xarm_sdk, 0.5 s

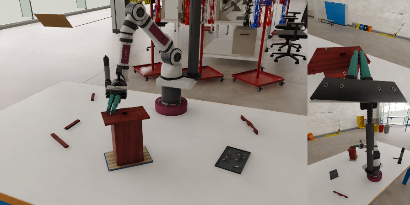R 485 -57 206, 93 33 -17, 34 -94 6, 6. Camera 1274 463 649, -83 -37 -41, -40 92 -2
arm.set_servo_cartesian([484.6, -57.2, 205.7, 160.0, -79.9, 39.8])
arm.set_gripper_position(64)

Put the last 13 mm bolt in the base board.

arm.set_servo_cartesian([484.6, -57.2, 202.7, 159.9, -79.9, 39.9])
arm.set_gripper_position(223)
